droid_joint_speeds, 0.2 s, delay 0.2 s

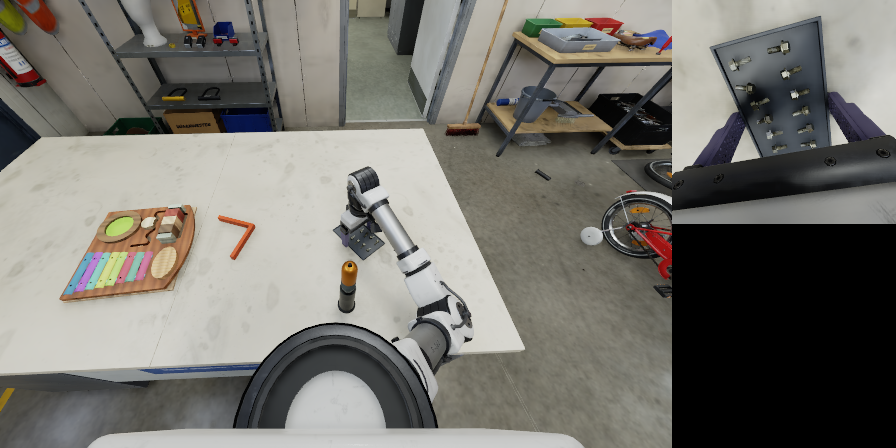R joints 61 49 -76 106 -129 111 172, 712 -71 14, 0 -1 -100, -63 77 -1, 96. Torso joints 639. Base. Head 0 52. Camera 245 0 664, 62 0 -79, 0 -100 0

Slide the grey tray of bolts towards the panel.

[-0.07, -0.17, 0.13, 0.01, -0.20, 0.08, -0.02, 0.22, 0.003, 0.000, 0.000, 0.00, 0.00, 0.00]
